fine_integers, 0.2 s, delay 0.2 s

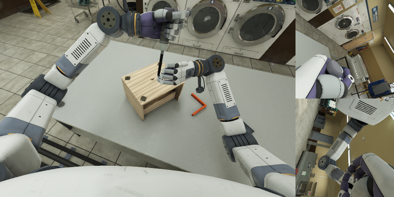R 473 1 381, 23 95 -20, -90 29 34, 0, tips 19 41 106, 20 54 108, 7 45 64, -10 42 57, -22 42 52. L 485 -73 567, -56 -82 12, -80 57 20, 0, tips 35 -65 102, 20 -38 67, 5 -37 67, -9 -32 63, -21 -31 61. Base. Camera 123 6 712, 58 5 -81, 8 -100 0
47345,79,38111,-9146,17094,11841,0,1874,4103,10585,1966,5373,10752,671,4509,6387,-972,4227,5694,-2197,4166,5194,48460,-7314,56685,8240,-12368,6290,0,3495,-6527,10193,2022,-3838,6723,502,-3706,6725,-919,-3243,6321,-2142,-3092,6102,0,0,0

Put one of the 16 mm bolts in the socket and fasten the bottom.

47267,20,38179,-9069,17107,11781,0,1892,4408,10459,2019,4975,10473,669,4466,6432,-975,4231,5668,-2173,4175,5206,48271,-7317,56671,8267,-12398,6280,0,3344,-6989,9874,2022,-4639,5722,469,-4507,5724,-1036,-4353,5339,-2057,-3890,4701,-3,-7,0
